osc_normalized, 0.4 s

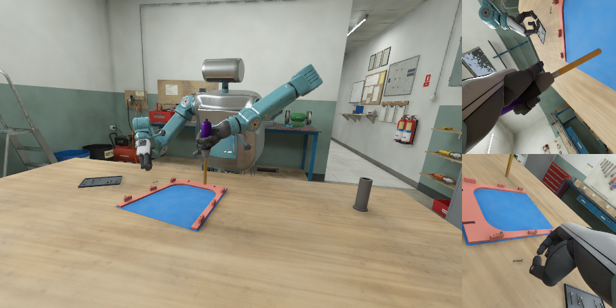R 551 -139 54, -5 16 -99, 84 54 5, 0, tips 18 37 107, 18 58 108, 6 43 74. L 652 169 208, 93 0 -36, 2 100 4, 0, tips 66 -96 79, 21 -30 75, 5 -27 62. Base. Camera 1193 523 353, -89 -39 -24, -41 91 4

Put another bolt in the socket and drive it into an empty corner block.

[0.020, 0.051, -0.036, -0.060, -0.025, 0.433, 1.00, 0.000, 0.000, 0.000, 0.000, 0.000, 0.000, 0.000, 0.000, 0.000, 0.000, 0.000, 0.000, 0.000, 0.000, 0.000, 0.99, 0.000, 0.000, 0.000, 0.000, 0.000, 0.000, 0.000, 0.000, 0.000, 0.000, 0.000, 0.000]
